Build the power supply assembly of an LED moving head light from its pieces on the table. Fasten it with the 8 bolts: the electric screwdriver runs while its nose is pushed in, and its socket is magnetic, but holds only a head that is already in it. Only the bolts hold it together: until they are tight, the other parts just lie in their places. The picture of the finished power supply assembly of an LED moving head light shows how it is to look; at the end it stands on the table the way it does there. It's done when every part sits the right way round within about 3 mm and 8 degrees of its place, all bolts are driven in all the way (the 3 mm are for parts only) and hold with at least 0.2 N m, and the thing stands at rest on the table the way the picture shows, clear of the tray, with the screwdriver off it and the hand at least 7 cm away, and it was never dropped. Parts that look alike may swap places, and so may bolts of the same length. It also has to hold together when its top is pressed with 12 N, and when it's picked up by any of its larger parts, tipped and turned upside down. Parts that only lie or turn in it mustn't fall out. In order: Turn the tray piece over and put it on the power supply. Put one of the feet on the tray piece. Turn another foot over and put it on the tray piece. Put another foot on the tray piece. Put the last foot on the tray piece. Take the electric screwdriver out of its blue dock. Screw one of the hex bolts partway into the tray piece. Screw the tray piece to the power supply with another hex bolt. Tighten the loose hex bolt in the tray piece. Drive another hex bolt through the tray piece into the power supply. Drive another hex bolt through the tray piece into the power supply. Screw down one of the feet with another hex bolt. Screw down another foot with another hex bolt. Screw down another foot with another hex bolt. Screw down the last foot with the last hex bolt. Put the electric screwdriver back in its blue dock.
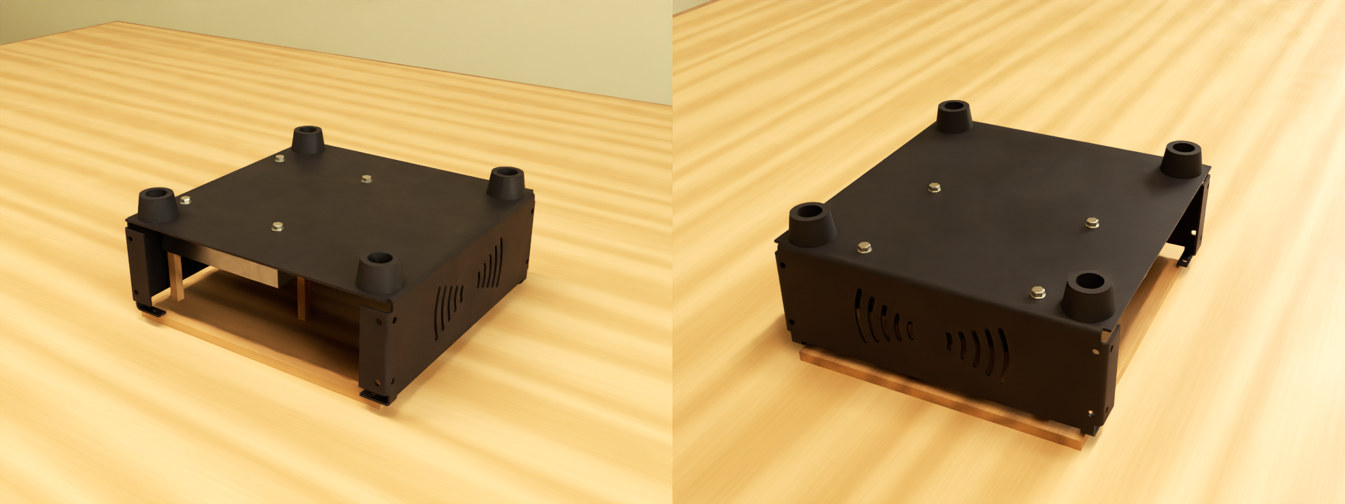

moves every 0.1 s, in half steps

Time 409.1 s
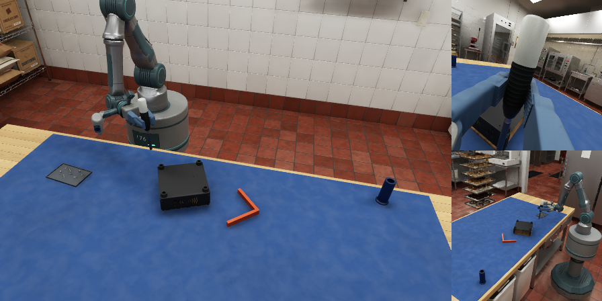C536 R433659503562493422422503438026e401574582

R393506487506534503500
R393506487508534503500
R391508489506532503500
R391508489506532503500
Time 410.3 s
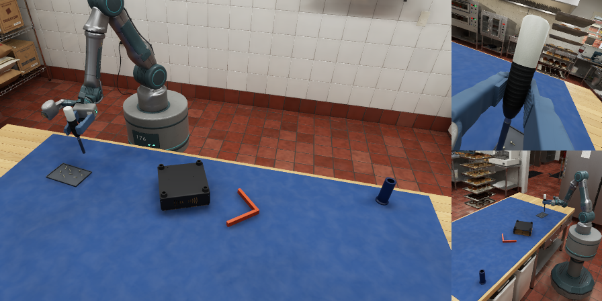C536 R362667496497512401400501503026e387573592

R407506485510528501500
R429504489510520501500
R454500493506514501500
R478496496
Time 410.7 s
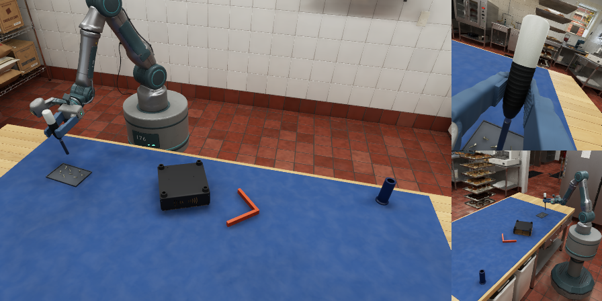C536 R346669494482518403402500518026e385573592

R494496497
hold
hold
hold
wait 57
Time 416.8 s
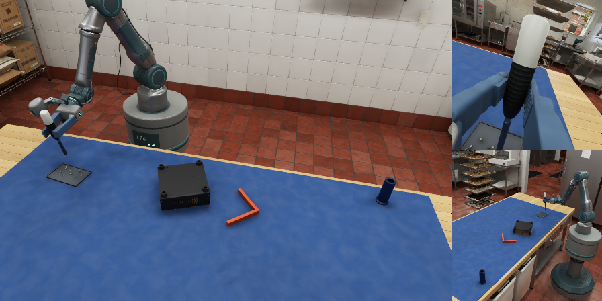C536 R345669494481518404402500519026e385573591

R504496504498496502500
R507498507492488503500
R509500511483476504500
R510504517477462506500
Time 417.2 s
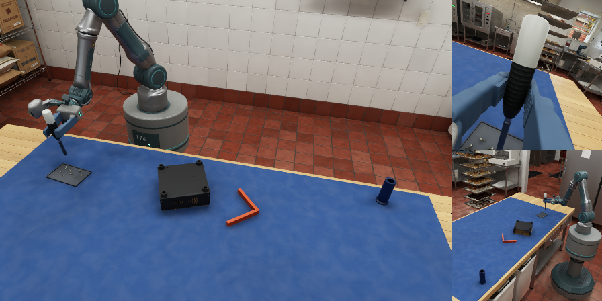C536 R346669494487514402401499513026e380576590

R510506521473454505500
R510510523475448506500
R510514519480444504500
R509516515483442504500
